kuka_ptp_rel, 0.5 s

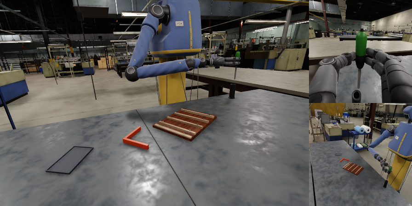R joints 24 33 -68 124 -7 -9 127, 505 235 295, 26 97 -2, 97 -26 -2, 23, tips 0 -23 176, 15 22 177, -15 22 177. Torso joints 843. Base. Camera 1408 -691 374, -91 27 -31, 30 95 -6

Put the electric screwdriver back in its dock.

PTP_REL {A1 -1.07, A2 0.17, A3 -0.90, A4 -0.83, A5 1.02, A6 1.15, A7 -1.61}
GRIP(7.8)
